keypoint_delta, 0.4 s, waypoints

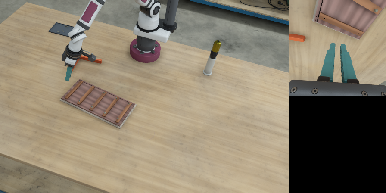R -270 934 916, -26 97 0, -12 -4 -99, 11. Camera 1781, 7 75 66, 100 -9 0

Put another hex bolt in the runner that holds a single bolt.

R444490627514506489551506474
